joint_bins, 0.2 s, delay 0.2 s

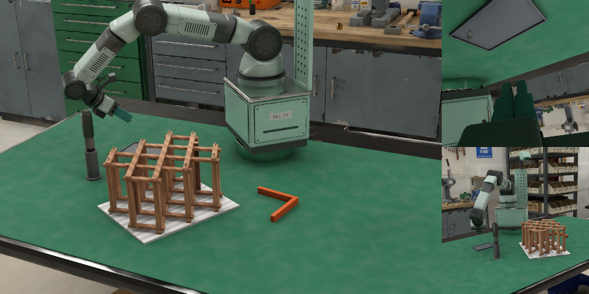R joints 2 67 -11 69 -9 89 -22, 433 -159 134, -73 -20 -66, 26 -96 0, 6. Camera 739 1894 896, -27 -88 -40, -95 31 -3

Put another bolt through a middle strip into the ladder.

120 113 133 138 142 115 145 0
